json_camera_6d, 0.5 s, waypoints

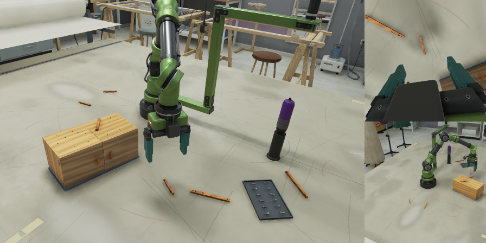R -44 86 767, -6 86 51, -91 16 -38, 92. Camera 1348, 6 -86 -51
{"arm": {"position": [-0.044, 0.086, 0.767], "rotation": [0.410, 0.483, -0.773, -0.910, 0.161, -0.382], "gripper": 0.092}}

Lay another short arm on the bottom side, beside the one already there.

{"arm": {"position": [-0.035, 0.119, 0.807], "rotation": [-0.139, 0.494, -0.858, -0.989, -0.121, 0.090], "gripper": 0.092}}
